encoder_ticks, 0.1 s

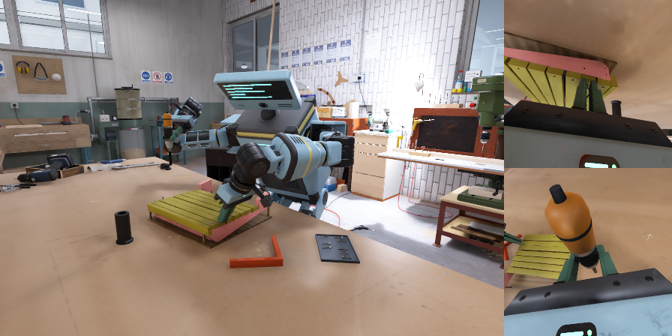R joints 108 57 -35 135 -117 94 50, 518 -244 1022, 80 18 -57, 22 -98 1, 35. L joints 129 33 -93 60 -59 77 113, 671 188 836, 0 -51 -86, 100 -1 1, 6. Torso joints 260. Base. Camera 1240 719 1153, -78 -59 -22, -60 80 0
3277,2691,1645,3583,719,3120,2614,35,3519,2422,988,2730,1380,2920,3331,6,260,0,0,2048

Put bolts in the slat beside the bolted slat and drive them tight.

3278,2691,1645,3583,720,3121,2615,0,3519,2423,988,2730,1380,2920,3331,0,260,0,0,2048
